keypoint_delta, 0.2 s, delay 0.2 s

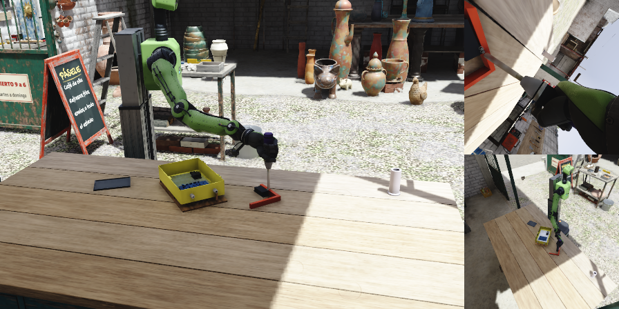R 126 648 1614, 16 11 -98, 98 12 17, 0, tips 36 62 103, 20 35 71, 5 34 71, -9 30 66. Base. Camera 1590, -1 37 93, 100 3 0

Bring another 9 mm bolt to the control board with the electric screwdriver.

R498502503505501501504501502t498503498i501512486m501508485r499512488
